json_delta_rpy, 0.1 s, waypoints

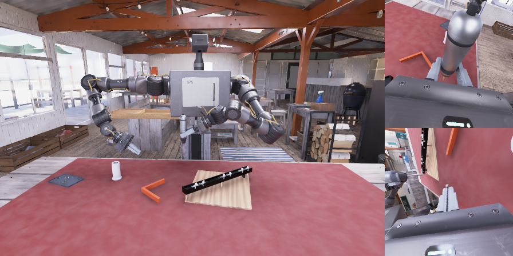R 240 -360 122, 28 79 -55, 3 -58 -82, 2. L 315 -118 236, -8 -88 -48, -100 9 0, 35. Base. Camera 1359 -188 527, -96 11 -24, 11 99 0

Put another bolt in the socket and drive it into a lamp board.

{"right": {"position": {"x": 8.4, "y": 36.1, "z": -13.8}, "rotation": {"roll": -3.5, "pitch": -20.4, "yaw": 11.9}, "grip": 0.00}, "left": {"position": {"x": -10.6, "y": -27.7, "z": 3.2}, "rotation": {"roll": 0.1, "pitch": -0.2, "yaw": 0.1}, "grip": 0.00}, "base": {"forward": 0.1, "left": 0.1, "turn_left": 0.0}}
